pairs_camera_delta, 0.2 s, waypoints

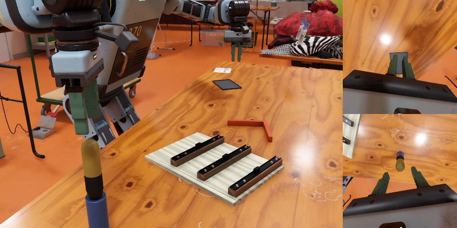R -143 8 567, 3 93 37, -4 37 -93, 60. L 283 -244 1454, 2 93 37, -100 -1 6, 14. Base. Camera 471, -2 -93 -37

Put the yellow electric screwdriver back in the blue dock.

done
